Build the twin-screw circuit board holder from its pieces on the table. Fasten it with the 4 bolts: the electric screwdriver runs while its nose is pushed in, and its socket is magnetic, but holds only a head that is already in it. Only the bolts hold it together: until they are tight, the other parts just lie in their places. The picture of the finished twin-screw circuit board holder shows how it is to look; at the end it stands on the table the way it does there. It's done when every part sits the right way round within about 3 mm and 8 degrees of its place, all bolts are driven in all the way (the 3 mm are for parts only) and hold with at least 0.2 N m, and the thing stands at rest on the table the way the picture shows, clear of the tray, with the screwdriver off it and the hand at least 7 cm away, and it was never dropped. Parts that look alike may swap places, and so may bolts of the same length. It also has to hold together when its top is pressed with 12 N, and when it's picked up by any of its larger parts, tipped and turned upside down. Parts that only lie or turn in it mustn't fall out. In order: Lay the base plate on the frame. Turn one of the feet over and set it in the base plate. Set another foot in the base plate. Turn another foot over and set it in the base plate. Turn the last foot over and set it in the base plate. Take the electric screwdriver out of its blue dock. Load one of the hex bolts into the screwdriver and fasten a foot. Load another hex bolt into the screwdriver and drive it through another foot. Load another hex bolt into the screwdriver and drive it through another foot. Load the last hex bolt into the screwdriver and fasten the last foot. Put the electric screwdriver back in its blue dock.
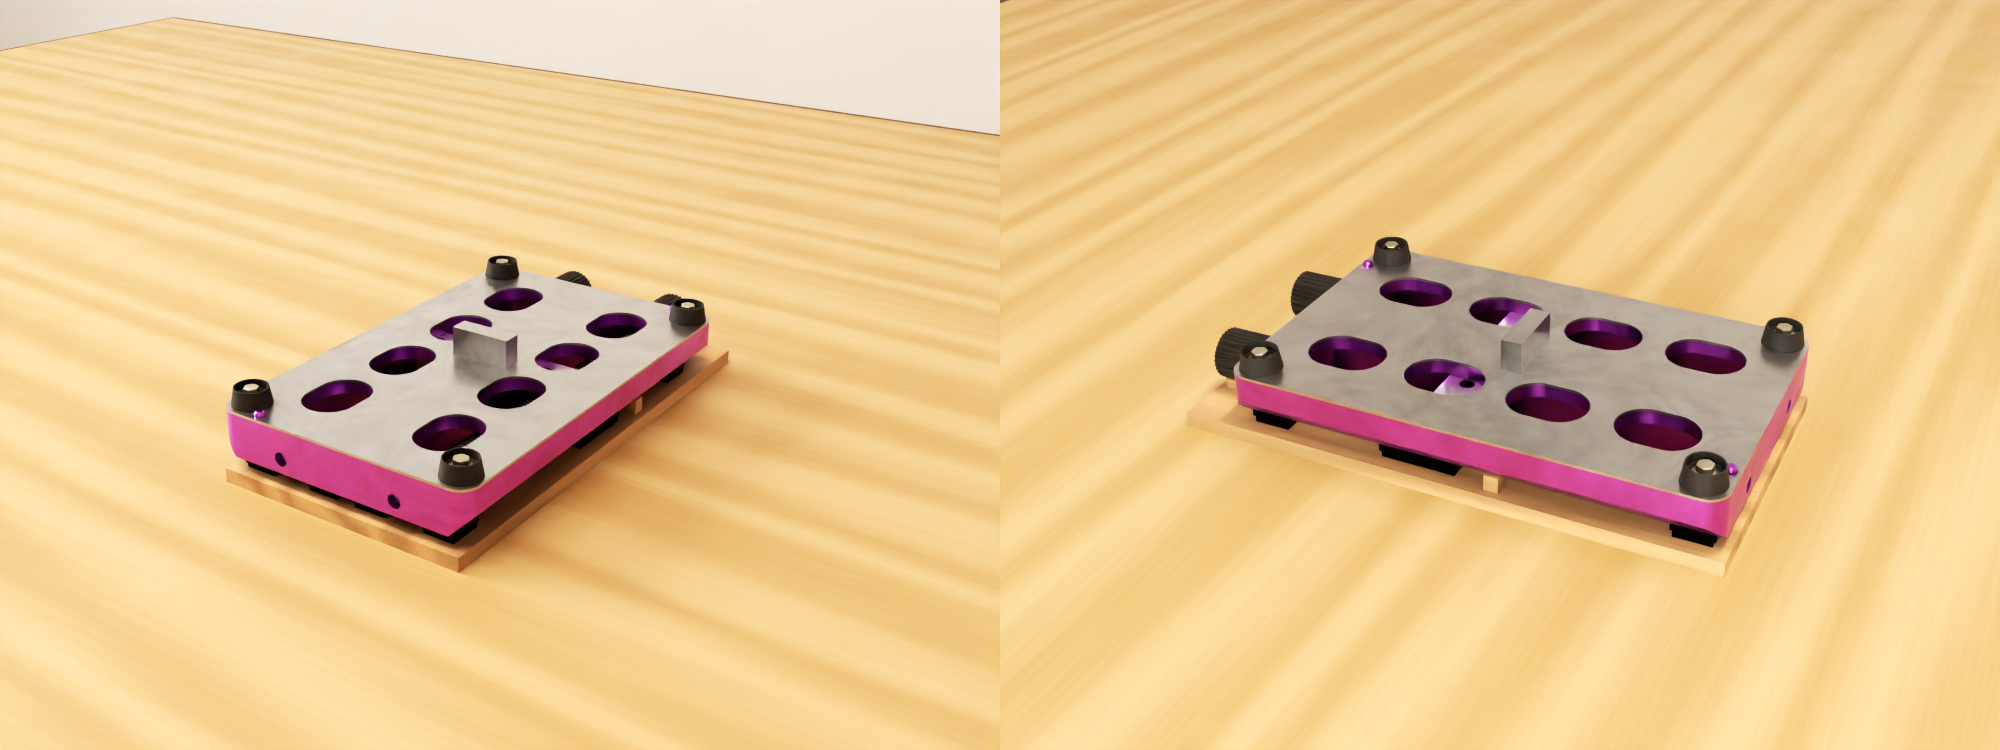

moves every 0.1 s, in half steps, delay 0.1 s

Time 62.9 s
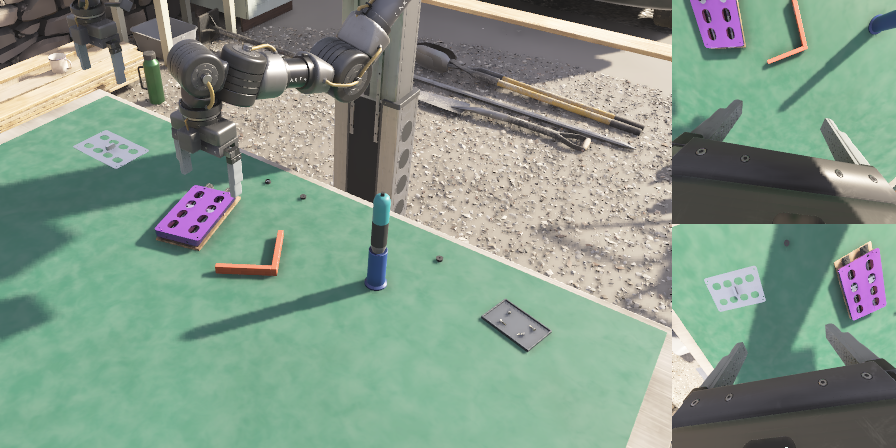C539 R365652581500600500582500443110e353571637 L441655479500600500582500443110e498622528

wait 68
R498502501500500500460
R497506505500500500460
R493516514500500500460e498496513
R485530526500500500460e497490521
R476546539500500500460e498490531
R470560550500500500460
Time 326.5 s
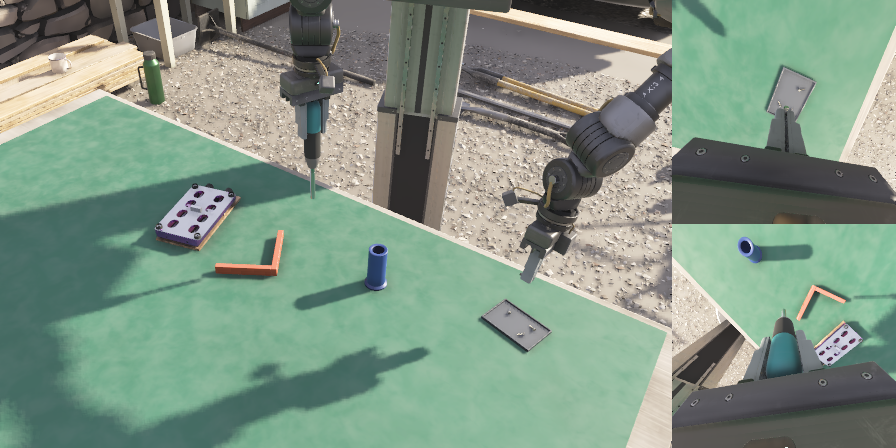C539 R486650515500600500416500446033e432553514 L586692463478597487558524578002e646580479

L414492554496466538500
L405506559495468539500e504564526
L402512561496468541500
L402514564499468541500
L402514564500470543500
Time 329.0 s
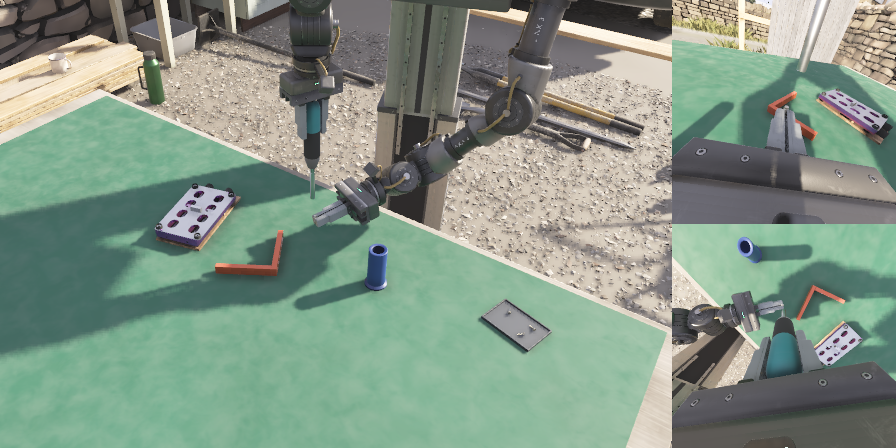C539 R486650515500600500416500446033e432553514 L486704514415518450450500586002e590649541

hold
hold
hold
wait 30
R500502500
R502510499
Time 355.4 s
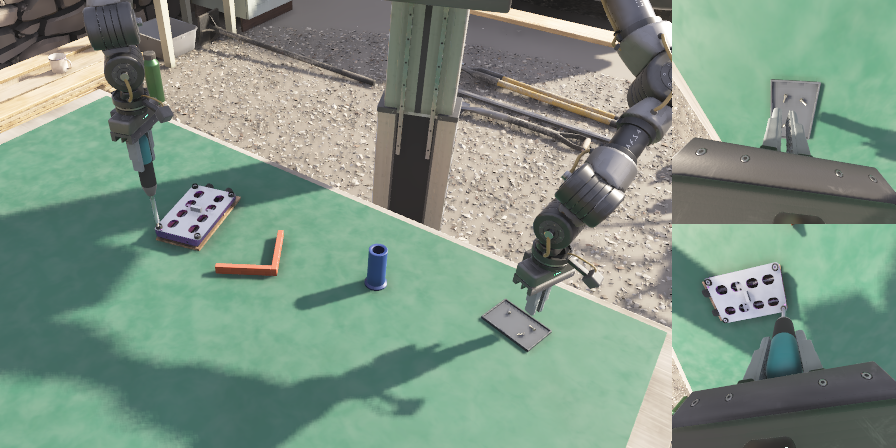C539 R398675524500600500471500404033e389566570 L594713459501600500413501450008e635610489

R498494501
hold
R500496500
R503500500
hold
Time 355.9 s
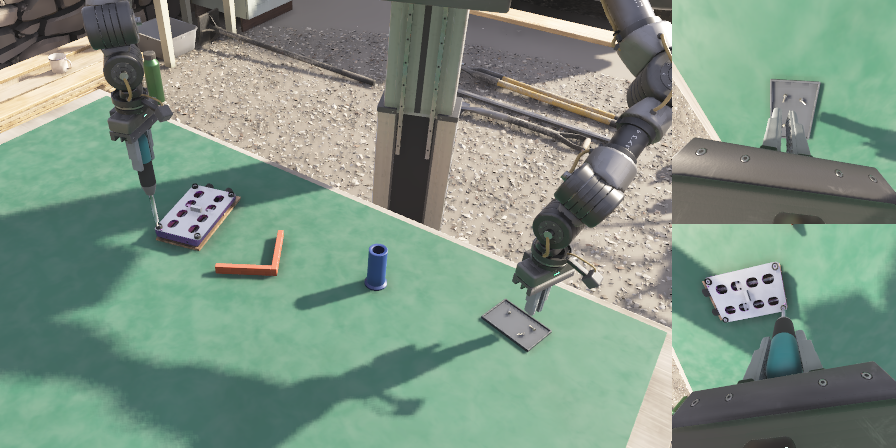C539 R398675524500600500471500404033e389566570 L594713459501600500413501450008e635611489

R503498503
R501498502
R497498497
R496498493
hold
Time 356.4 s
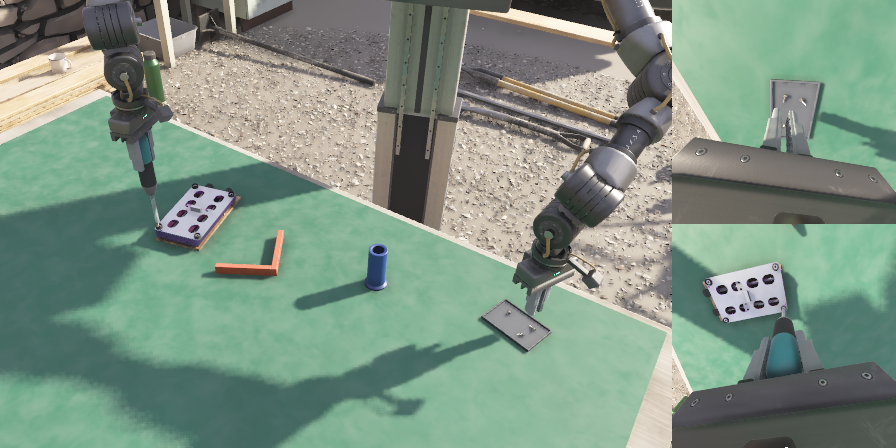C539 R397675524500600500470500404033e389566570 L594713459501600500413501450008e635610489

R502498499
R504498507
R504498510
hold
R501500504
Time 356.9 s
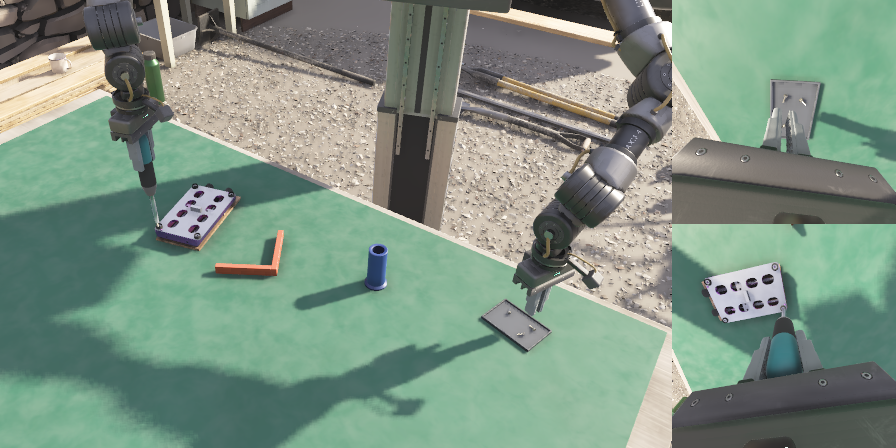C539 R398675524500600500471500404033e389566570 L594713459501600500413501450008e635610489

R500500497
R499500496
hold
hold
hold
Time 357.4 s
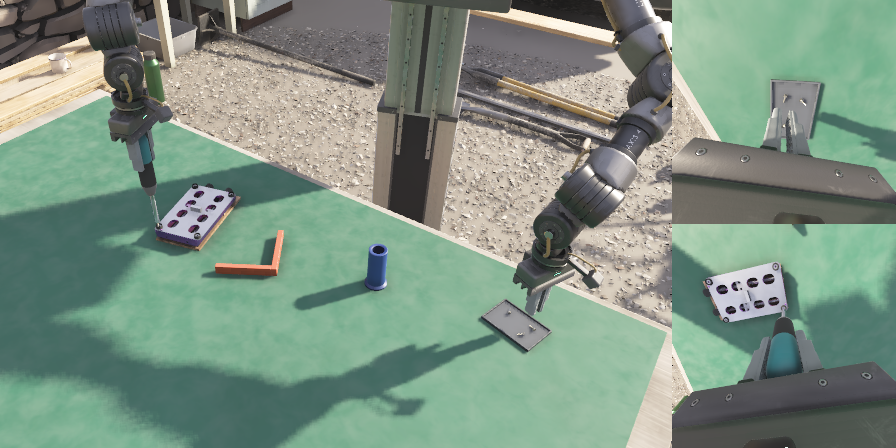C539 R398675524500600501471501404033e389566570 L594713459501600500413501450008e635611489

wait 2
R502498499
R502496499
R502494499
R500494500
R500498500
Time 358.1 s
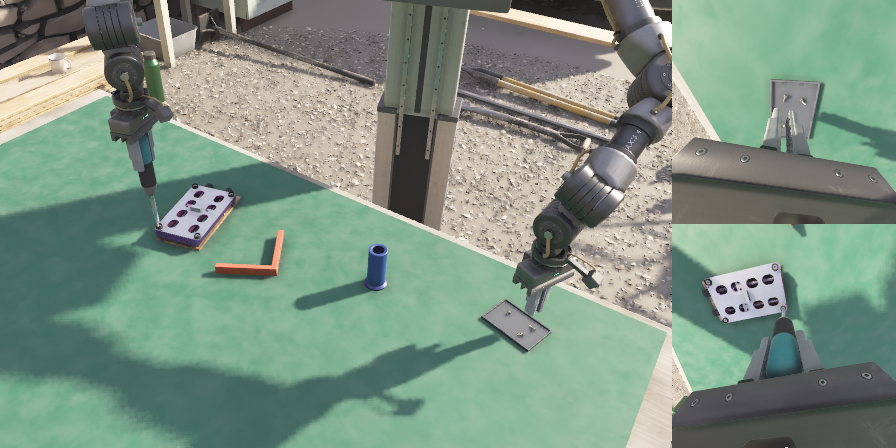C539 R398675524500600500471500404033e389566570 L594713459501600500413501450008e635611489

R500502500
R501504502
hold
hold
R500502500
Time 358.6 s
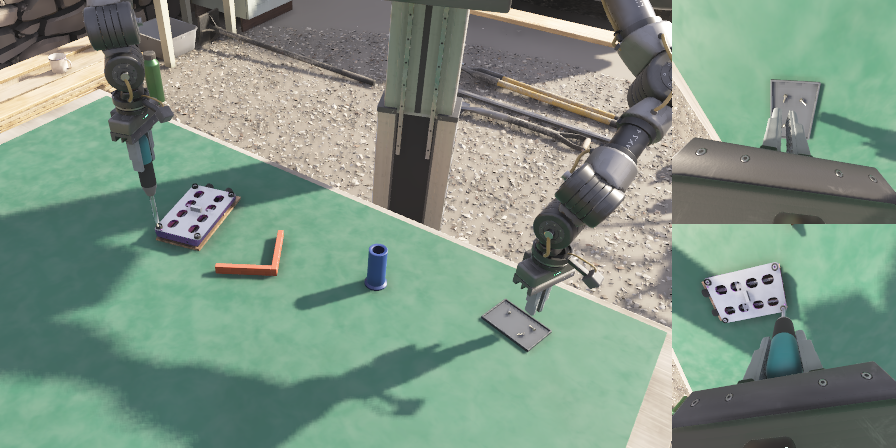C539 R398675524499600500471500404033e389566570 L594713459501600500413501450008e635610489

hold
hold
R500500500
R500496500
R501494502
hold
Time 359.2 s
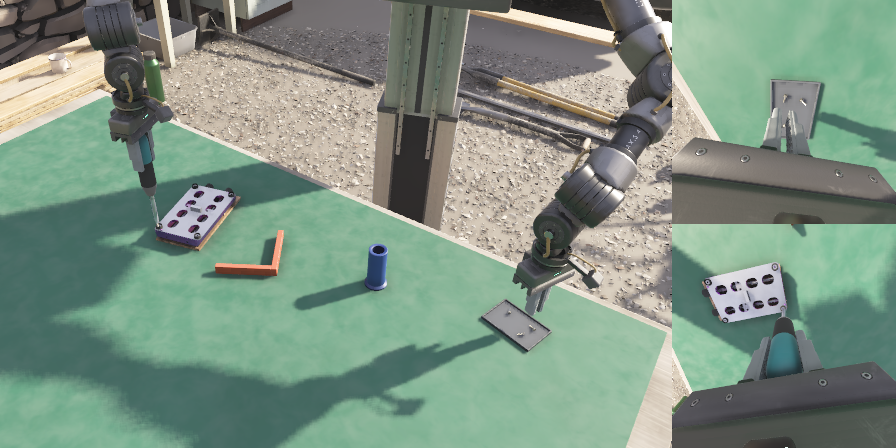C539 R398675524500600500471500404033e389566570 L594713459501600500413501450008e635611489

R500496500
R500500500
R501500502
R501500504
R501498502
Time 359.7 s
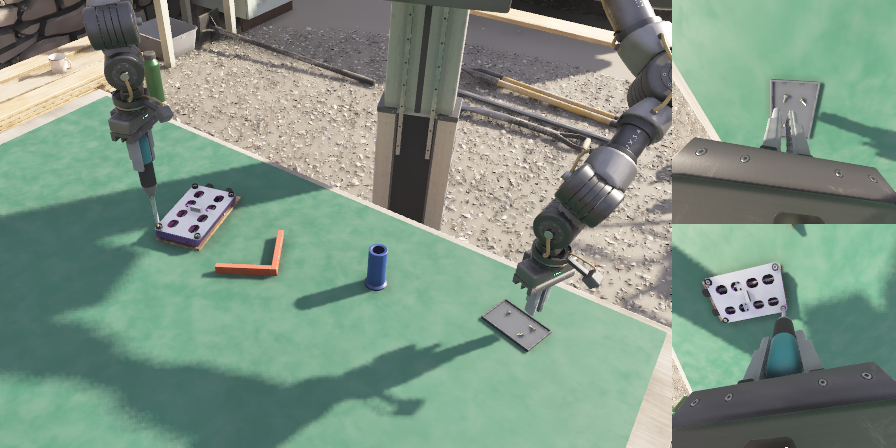C539 R398675524500600500471500404033e389566570 L594713459501600500413501450008e635610489

R500498497
R498498494
hold
R502500499
R504500507
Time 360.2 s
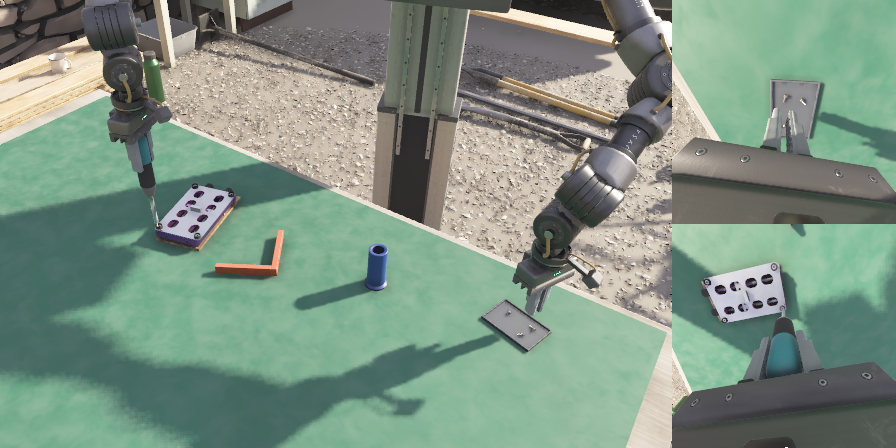C539 R397675523500600500471500404033e389566569 L594713459501600500413501450008e635610489

R504500510
hold
R501500504
R500500497
R499500496
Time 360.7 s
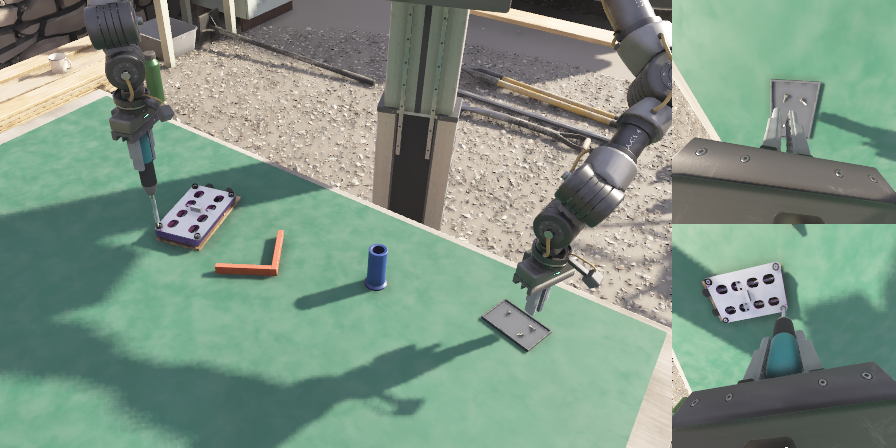C539 R398675524500600500471500404033e389566570 L594713459501600500413501450008e635610489

hold
hold
hold
hold
hold
R502498499
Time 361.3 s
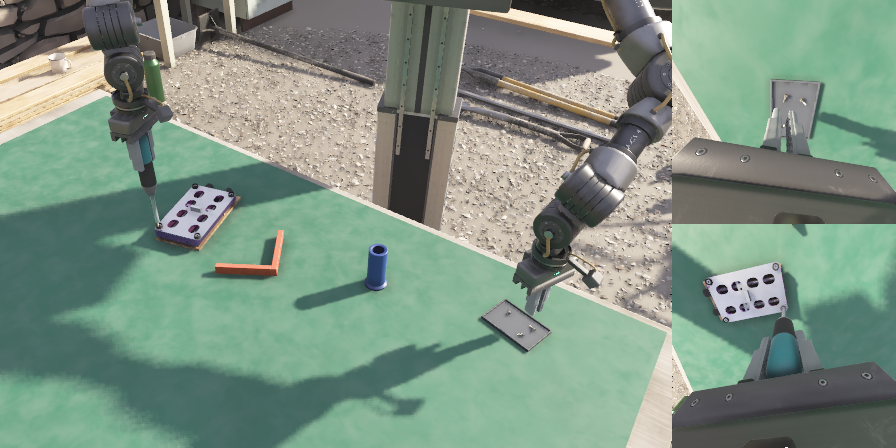C539 R398675524500600501471501404033e389566570 L594713459501600500413501450008e635611489

R502496499
R500494497e500492497
hold
R502496499
R503500500
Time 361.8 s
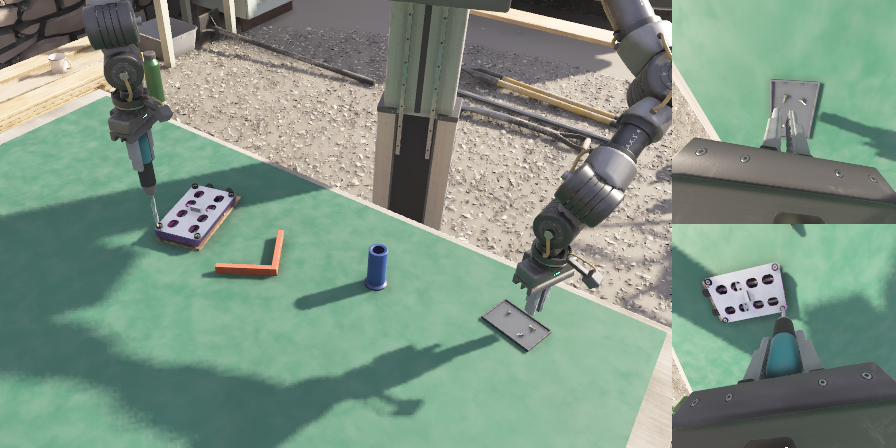C539 R398675524500600500470500404033e389565569 L594713459501600500413501450008e635610489

R501500502
R501498504
R501498502
R500498497
R499498493
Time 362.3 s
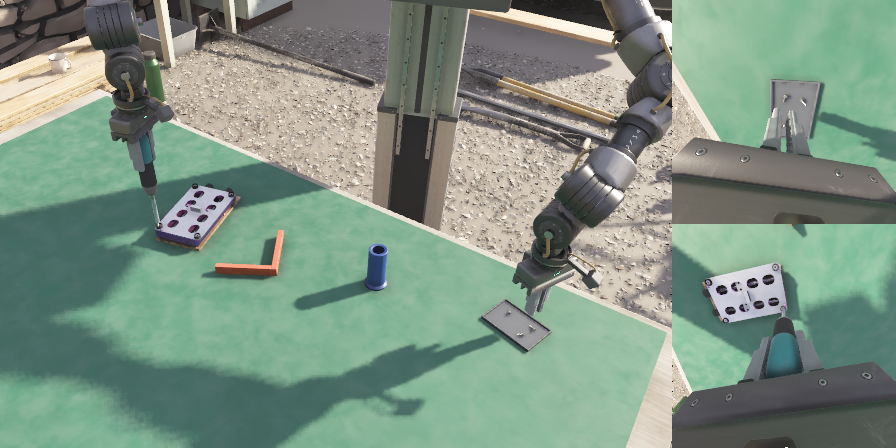C539 R398675524500600500471500404033e389566570 L594713459501600500413501450008e635610489

hold
R502498499
R502500506
R504500510
hold
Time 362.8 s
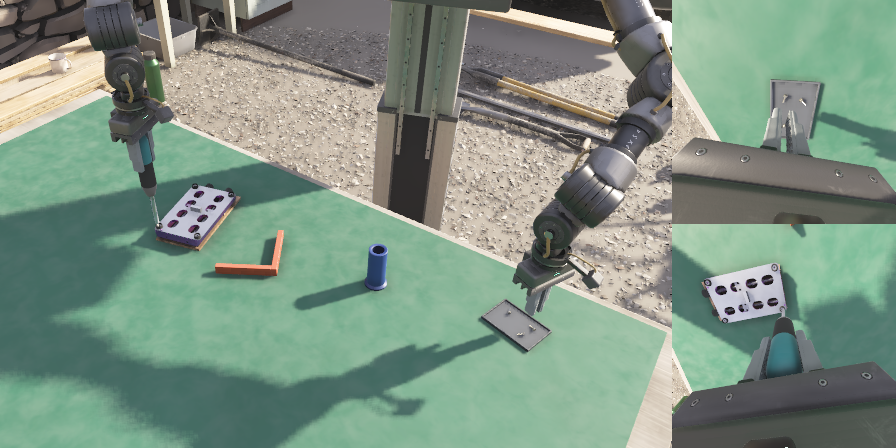C539 R398675523499600500471500404033e389566569 L594713459501600500413501450008e635610489

R501500504
R499500498
R498500494
hold
hold
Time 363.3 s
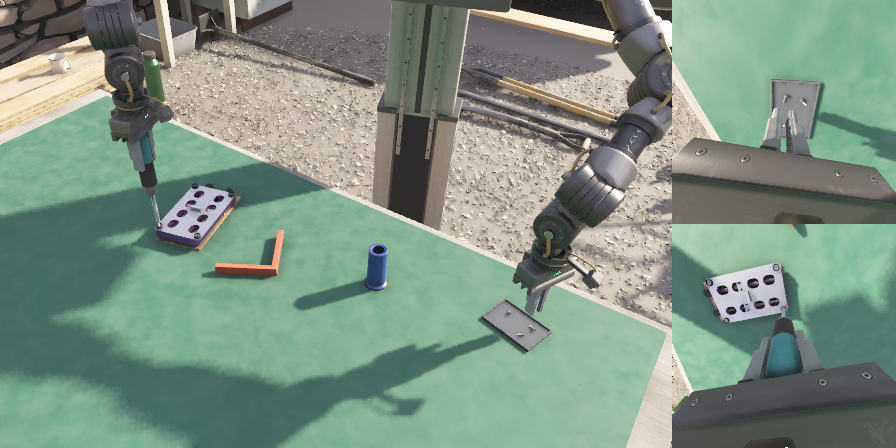C539 R398675524500600501470501404033e389566569 L594713459501600500413501450008e635610489

hold
hold
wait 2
R497496500
R496494501
hold
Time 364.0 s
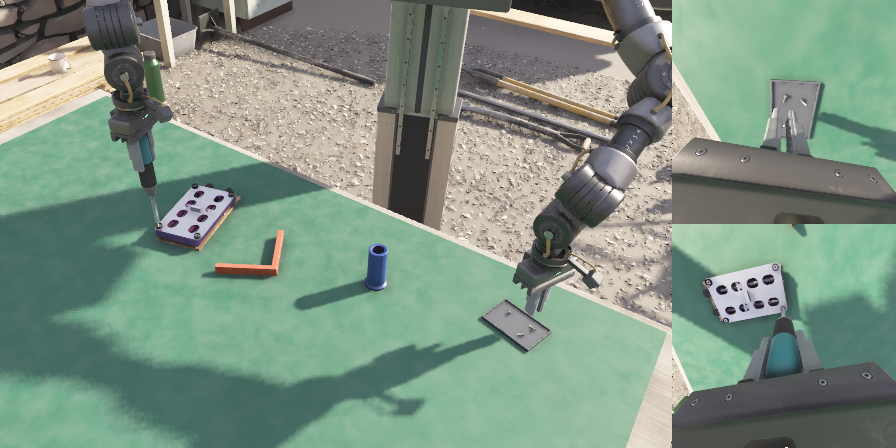C539 R398675524500600500470500404033e389566569 L594713459501600500413501450008e635610489

R500496500
R502500499
R503500500
R503500503
hold
